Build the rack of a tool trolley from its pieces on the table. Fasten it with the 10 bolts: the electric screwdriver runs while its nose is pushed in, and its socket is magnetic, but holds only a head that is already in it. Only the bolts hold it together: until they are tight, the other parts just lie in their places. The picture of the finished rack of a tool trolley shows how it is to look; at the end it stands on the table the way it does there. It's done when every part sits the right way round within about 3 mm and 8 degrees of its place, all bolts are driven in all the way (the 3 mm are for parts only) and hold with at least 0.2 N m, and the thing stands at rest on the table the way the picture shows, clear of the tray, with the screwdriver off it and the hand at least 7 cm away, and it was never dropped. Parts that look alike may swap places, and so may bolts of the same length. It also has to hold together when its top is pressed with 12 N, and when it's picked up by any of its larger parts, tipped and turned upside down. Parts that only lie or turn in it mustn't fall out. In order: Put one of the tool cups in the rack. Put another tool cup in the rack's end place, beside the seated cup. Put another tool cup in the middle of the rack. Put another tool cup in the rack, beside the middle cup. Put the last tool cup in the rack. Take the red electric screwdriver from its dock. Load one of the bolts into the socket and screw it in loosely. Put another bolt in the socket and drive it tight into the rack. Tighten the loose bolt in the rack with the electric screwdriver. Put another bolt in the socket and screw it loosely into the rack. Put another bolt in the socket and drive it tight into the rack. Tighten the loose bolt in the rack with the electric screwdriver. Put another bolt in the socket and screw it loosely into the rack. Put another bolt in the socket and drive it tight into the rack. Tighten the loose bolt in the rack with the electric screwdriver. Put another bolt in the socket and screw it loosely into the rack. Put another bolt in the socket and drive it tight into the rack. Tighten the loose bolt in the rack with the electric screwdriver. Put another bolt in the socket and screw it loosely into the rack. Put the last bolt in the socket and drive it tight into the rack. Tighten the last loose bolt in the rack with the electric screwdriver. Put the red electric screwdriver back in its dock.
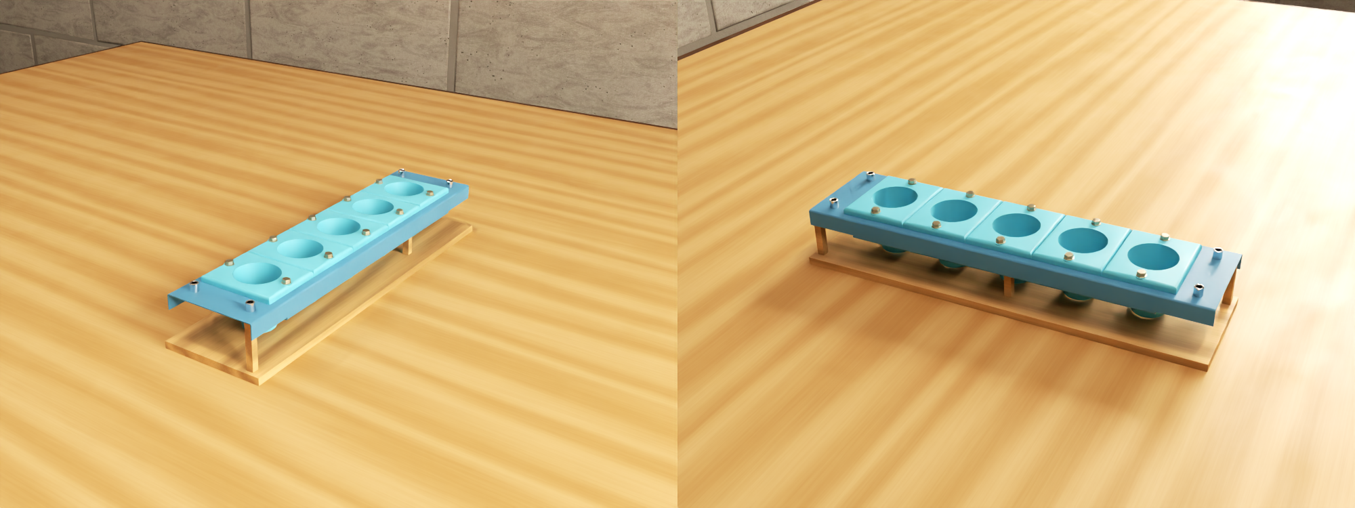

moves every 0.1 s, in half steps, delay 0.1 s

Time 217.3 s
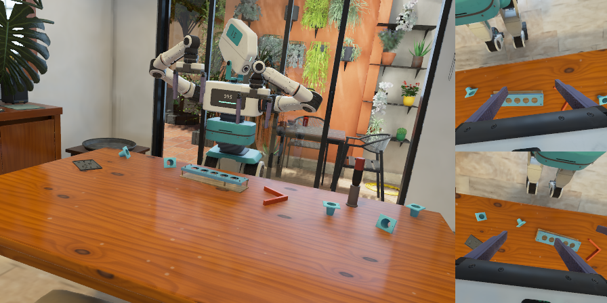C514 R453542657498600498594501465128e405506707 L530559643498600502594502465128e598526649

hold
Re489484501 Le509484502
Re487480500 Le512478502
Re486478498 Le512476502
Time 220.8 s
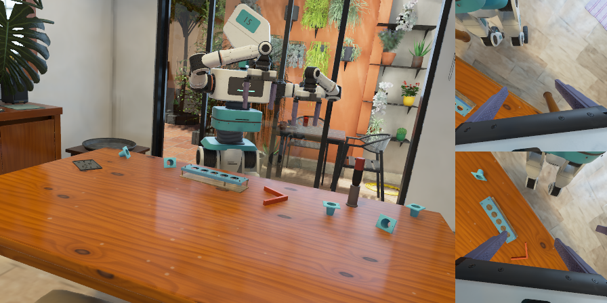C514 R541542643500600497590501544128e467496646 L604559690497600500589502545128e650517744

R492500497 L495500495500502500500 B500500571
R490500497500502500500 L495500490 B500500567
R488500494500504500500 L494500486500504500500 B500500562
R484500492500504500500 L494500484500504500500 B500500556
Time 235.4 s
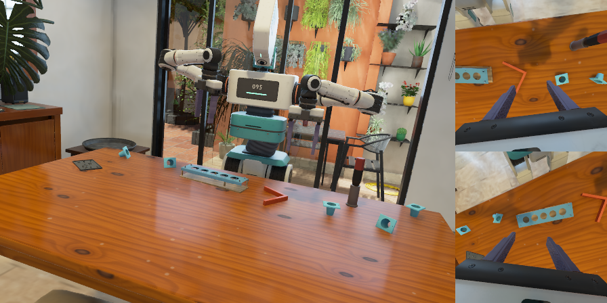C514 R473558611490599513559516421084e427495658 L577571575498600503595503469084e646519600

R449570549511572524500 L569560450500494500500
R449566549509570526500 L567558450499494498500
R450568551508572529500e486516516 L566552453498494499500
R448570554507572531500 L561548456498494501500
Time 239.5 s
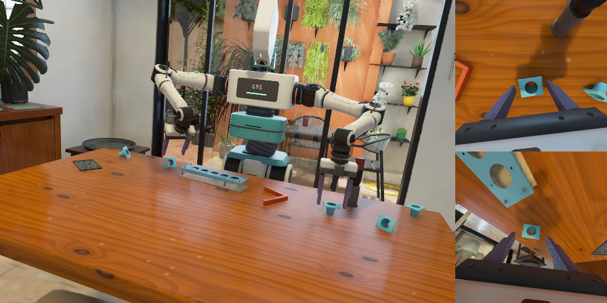C514 R438604649476579556408501460084e418513665 L607614553498600502598502479084e654530608

hold
L500500500500500500494
hold
L500500500500500500494
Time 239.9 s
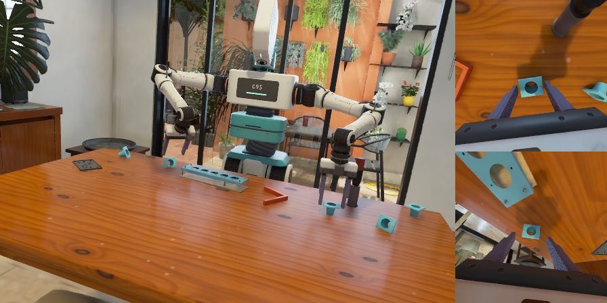C514 R438604649476579556408501460084e418513665 L607614553498600502598502479072e654530608

hold
L500500500500500500494
hold
L500500500500500500494
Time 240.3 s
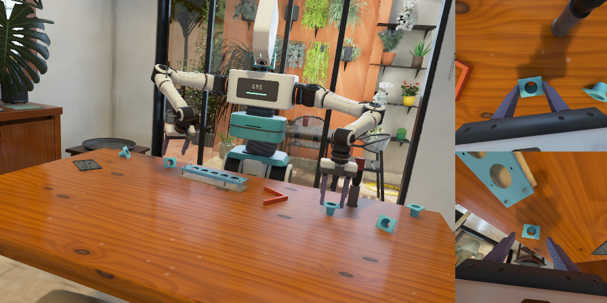C514 R438604649476579556408501460084e418513665 L607614553498600502598502479061e654530608

hold
L500500500500500500494
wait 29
R501498498499498498500 L500496500
R502490493498492492500 L500490500
R505478486496480485500 L500480500
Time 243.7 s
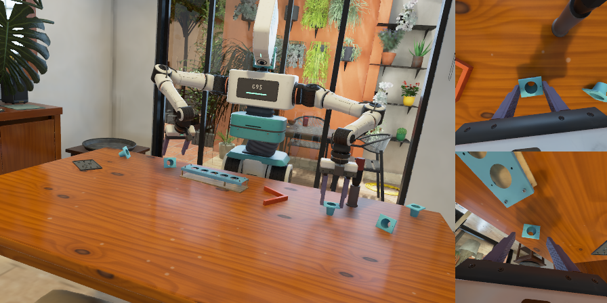C514 R438604649476580556409501459084e418513665 L607614553498600502598502478060e654530608

R506458478493464473500 L500464500
R508442469492448463500 L496454501
R513430463489436460500 L488450508500496500500
R514422459486430458500 L473452516500492500500
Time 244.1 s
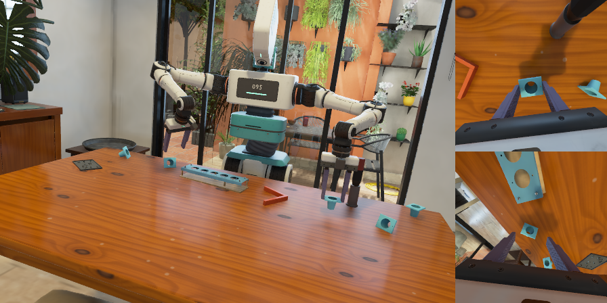C514 R439596644479587546424515437084e415509671 L607607553498600502598502479060e655529609

R514418459485426461500 L451464526500486500500
R514420459484424465500 L431478536502480501500
R515420456481422470500e493478535 L419490545502476501500
R515422458480422474500 L413494547501474502500
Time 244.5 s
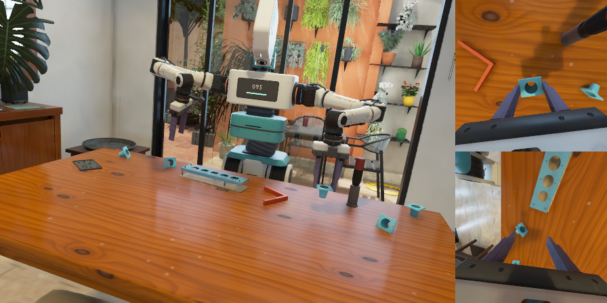C514 R442579633487596524476521405084e412504681 L596599558498600502599502489060e654528607

R513428463480428479500 L413496547500476500500
R510440468481440484500 L415496546502476499500
R506458478487458491500 L413494547502474501500
R505476486493476496500 L411494547501472502500
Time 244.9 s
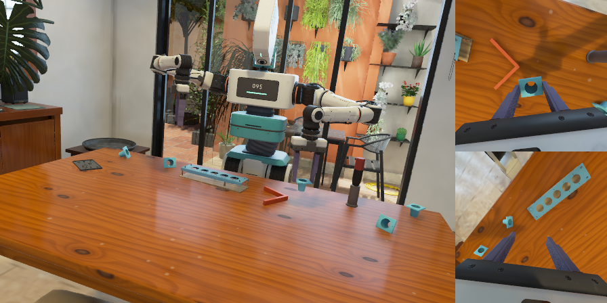C514 R446564623495600504531505405084e411501687 L578598569498600501600502508060e646530600

R502490493497490497500 L410496550501472502500e440508465
L410496550501474502500
R500500500 L408494548501474502500
L408494548501472502500
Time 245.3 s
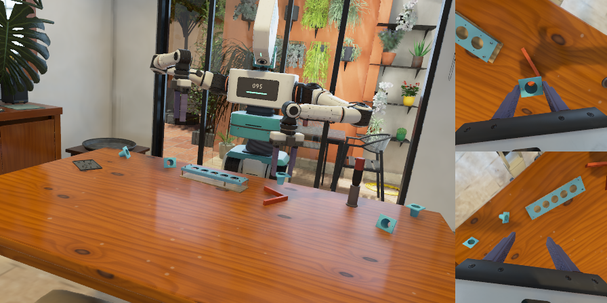C514 R447560621497600500542501409084e411501688 L558597579497600501596503528060e632532592

L413492547501474502500
L415492546502476501500
L413494547502474501500
L409494548500472500500
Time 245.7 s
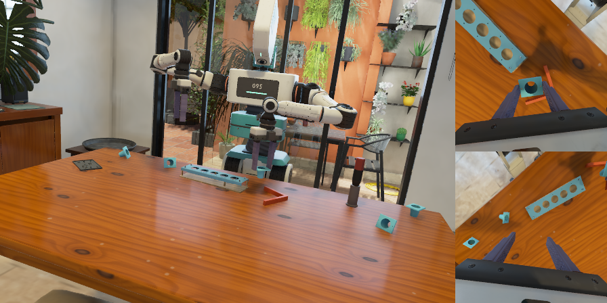C514 R447560621497600500541501409084e411501688 L538595590497600501588502547060e614535587

L409494548500472500500
L409494548501474502500
L413494545501476502500
L417494544501476502500
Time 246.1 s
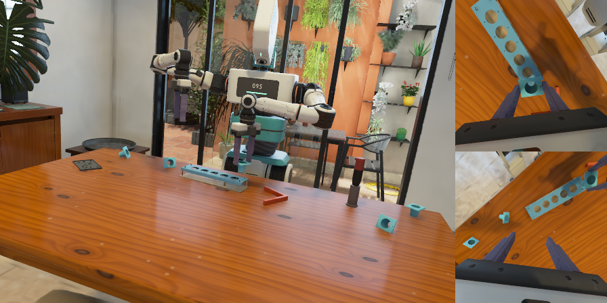C514 R447560621497600500541501409084e411501688 L518594600497600501577502564060e593536586

L415496544501474502500
L411496547501474502500
L409494548501474502500
L413498545499474502500
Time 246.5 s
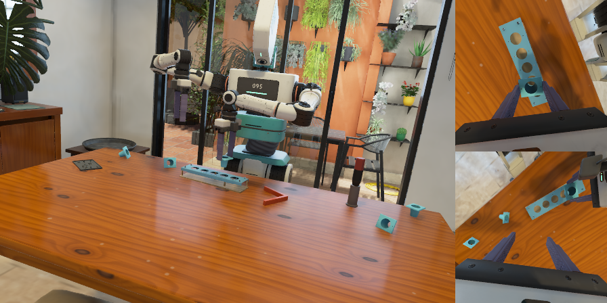C514 R447560621497600500541501409084e411501688 L502593609497600501565501576060e572536590

L426506539499478502500
L442516531501484502500
L465524516501490502500
L484526509
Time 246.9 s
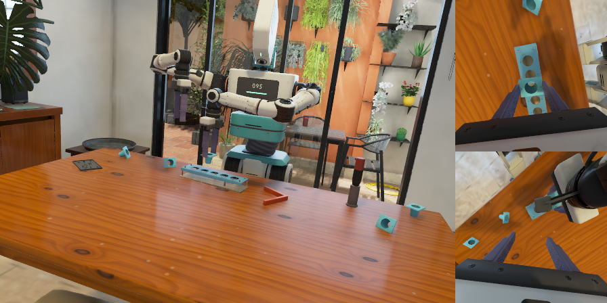C514 R447560621497600500541501409084e411501688 L483594619497600500549501587060e556536598

L493522504
L498516501
hold
hold
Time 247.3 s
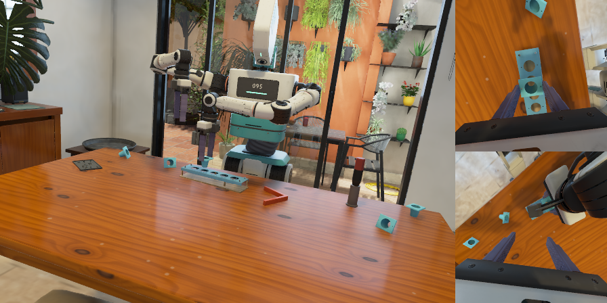C514 R447560621497600500541501409084e411501688 L480599620496600500547502588060e555538600

hold
hold
hold
L500500500
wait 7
L500504500
L501508502
L501516502501498502500
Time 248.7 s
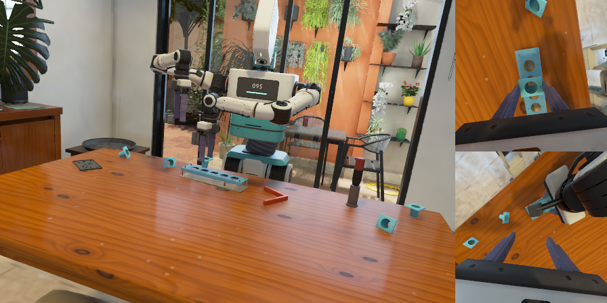C514 R447560621497600500541501409084e411501688 L481599620496600500547502588060e555538600

L499524502
L499530502
L500532500
L500528500
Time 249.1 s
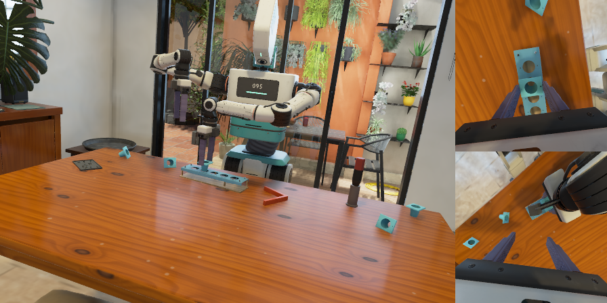C514 R447560621497600500541501409084e411501688 L481603620495600500546502589060e555540600

L501522502
L500516500
L499512498
L500510500
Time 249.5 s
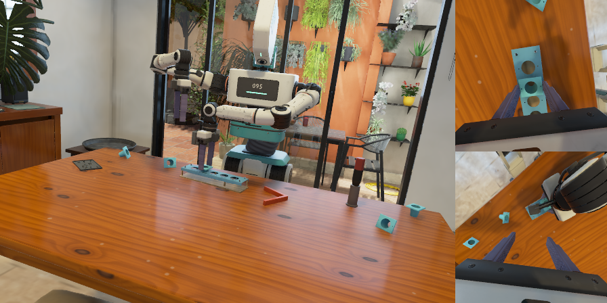C514 R447560621497600500541501409084e411501688 L481609620495600500547502588060e556543601

L500508500
L500506500
L500506500
L500506500
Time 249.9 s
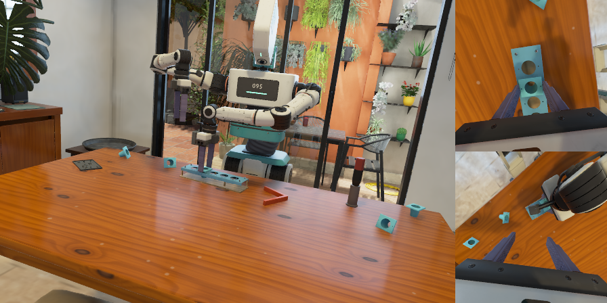C514 R447560621497600500541501409084e411501688 L481611620495600500546502589060e556544601

L501504502
hold
L501504502
hold
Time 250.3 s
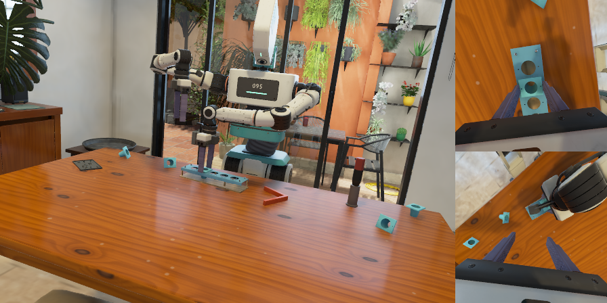C514 R447560621497600500541501409084e411501688 L481612620495600500546502589060e556544601

hold
hold
hold
hold
L500504500500500500516
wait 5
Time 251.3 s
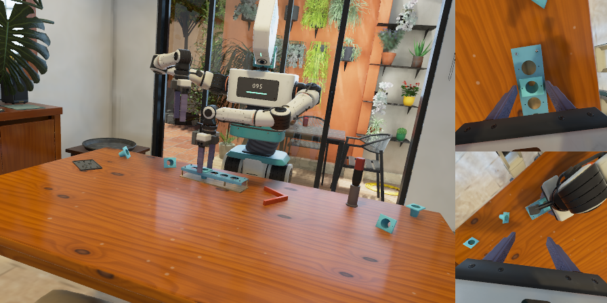C514 R447560621497600500541501409084e411501688 L481612620496600500547502589076e556544601

hold
hold
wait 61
L500496500
L500490500
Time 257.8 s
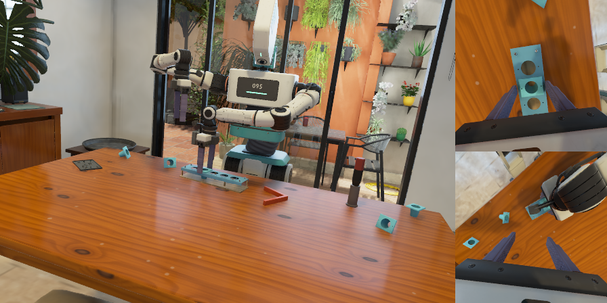C514 R447560621497600500541501409084e411501688 L481612620495600500546502589076e556544601

L502478499
L503464497
L514456490500498500508
R501502502 L533460483501494498500
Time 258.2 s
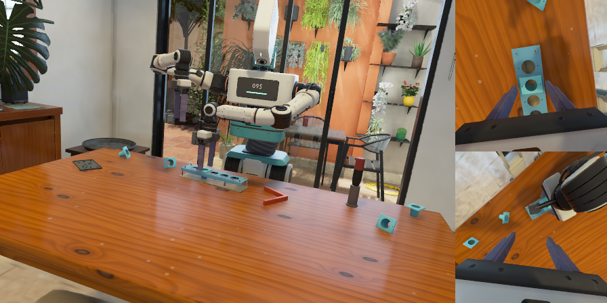C514 R447560621497600500541501409084e411501688 L481608620495600500546502589076e556542600

R499510504503508503500 L552472471501490498500
R495522512508522506500 L572486459501488498500
R493540521513538509500 L584494452503484497500
R491560529518556514500e503504482 L588498449503484495500
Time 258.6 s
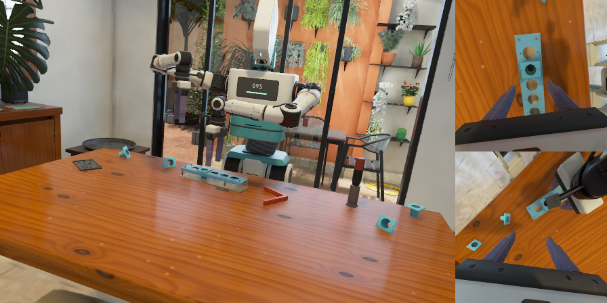C514 R446563622495600503534504406084e411501687 L492601614496600500540501591084e566539594

R487574537520568519500 L589500448501484496500
R485574537519572524500 L590502450501484496500
R486574539518570526500 L590500450501482496500
R488574539517570531500e510512462 L589500448501482496500
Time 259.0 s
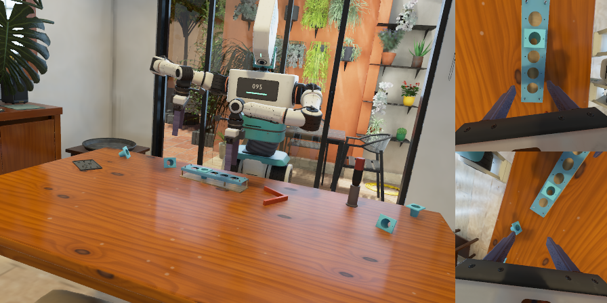C514 R443577631488597521485519403084e412503682 L512601603498600501529500596084e586540587

R488574539516570535500 L591500448503484495500
R488574539513570540500 L592500450503484495500
R486572541512568542500 L589498448501484496500
R489564536509560539500 L589498448501484496500
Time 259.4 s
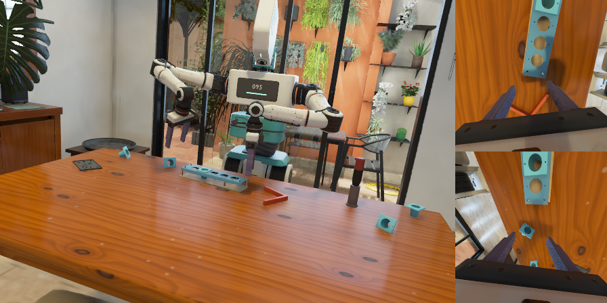C514 R440593641480589542433519428084e415508673 L532601591500600502516498599084e606539586

R491550527507546533500 L589498448501484496500
R494532516504528522500 L589498448501484496500
R496518509501514512500 L588498449501484496500
L584498450499484496500
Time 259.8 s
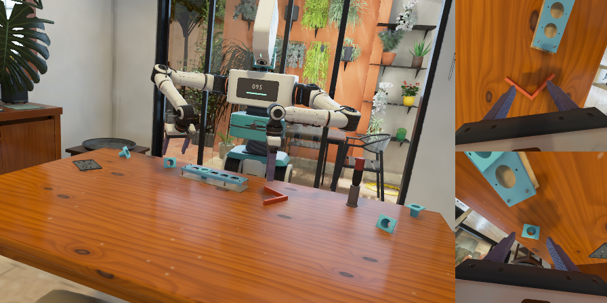C514 R438604649477580555409503458084e418514666 L552600580502600503503497600084e624536589

R500500500500502500500 L584500450499484496500
L588500449501484496500
L589500448501484496500
R500500500 L589500448499482496500
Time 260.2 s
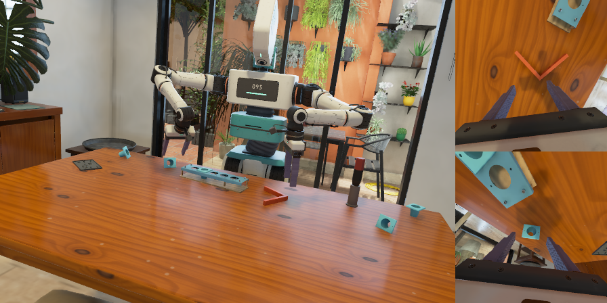C514 R438605649477579556408501461084e418514665 L570600568504600504491497600084e636534595

L588500449498482494500
L589500448498484494500
L589498448499484496500
L589498448499484496500
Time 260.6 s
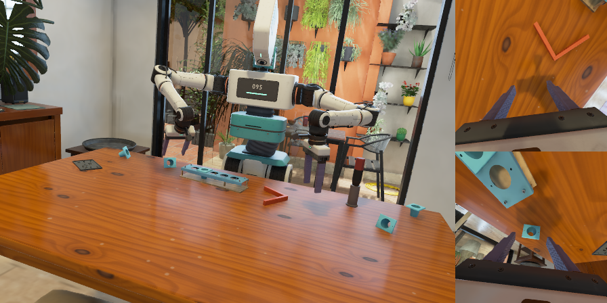C514 R438605649477580556408501460084e418514665 L588600558507600504479497598084e644531600

L589498448499484496500
L591498448498484494500
L591498448498484494500
L589498446499484496500
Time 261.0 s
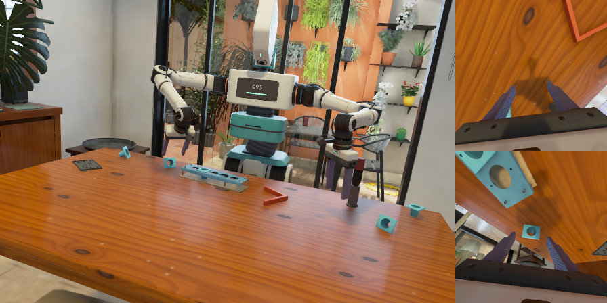C514 R438605649477580556408501460084e418514665 L610600545509599505466498594084e648530602

L589498446499482496500
L589498446496484495500
L587498447496484495500
L578500452498486494500
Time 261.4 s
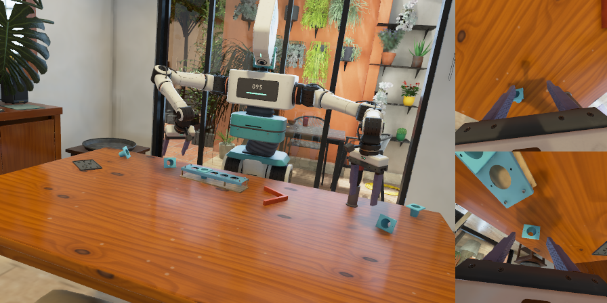C514 R438605649477580556408501460084e418514665 L630599534510599506454499589084e646530600

L562500462498490494500
L541500474497494497500
L525500485497496497500
L511500493
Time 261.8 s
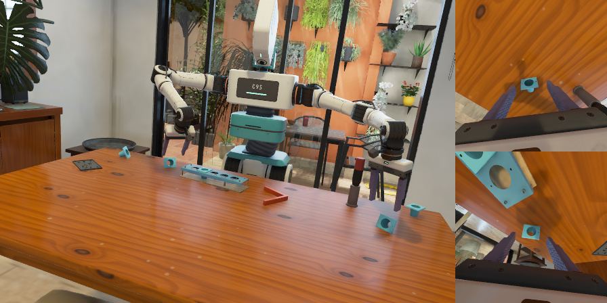C514 R438605649477580556408501460084e418514665 L644599525512599507446501584084e639529595

hold
hold
hold
hold
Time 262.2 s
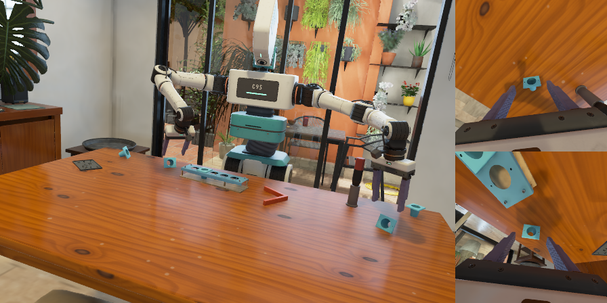C514 R438605649477579556408501460084e418514665 L645599525513599506446502584084e638529595

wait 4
R500502500
R499508504
R496514509
R492526517
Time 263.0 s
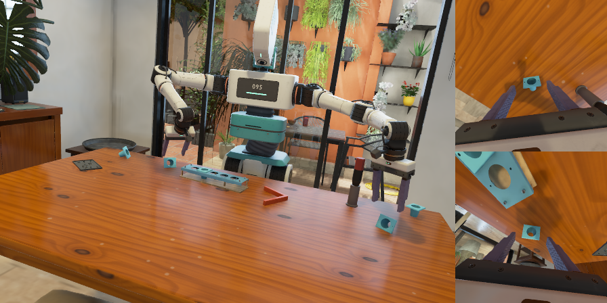C514 R438606650477579556408501460084e418514665 L645599525513599506446502584084e638529595

R489534522
R488536524e494510510
R490534524
R491530519
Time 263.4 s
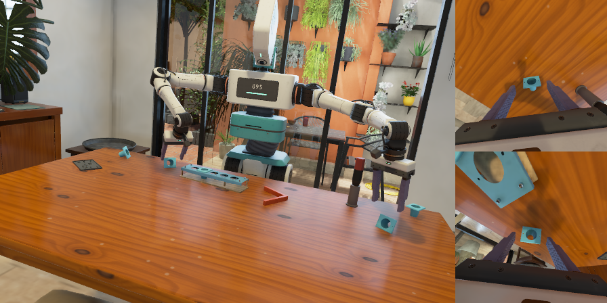C514 R436612654477579556408501460084e416517667 L645599525513599506446502584084e638529595

R492524517
R493518512
R496512509e494514510
R497508505 Le498496499
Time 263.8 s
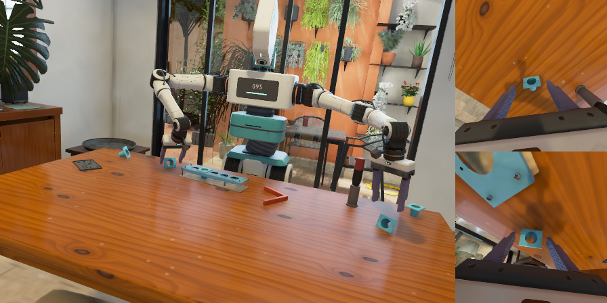C514 R434618658477579556408501460084e416519669 L645599525513599506446502584084e638529595

Re496512509
hold
R499502502500502500500 L500502500
hold
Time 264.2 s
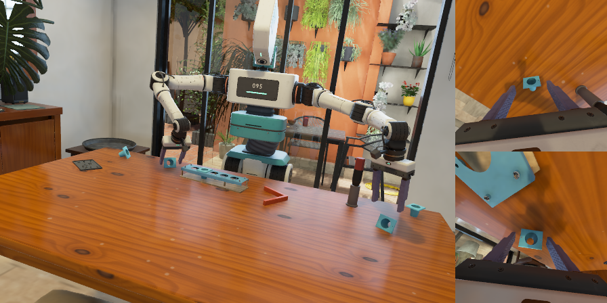C514 R433619658477579556408501461084e415522671 L645599525513599506446502584084e638529595

R500500500500500500494
hold
hold
hold
R500500500500500500494
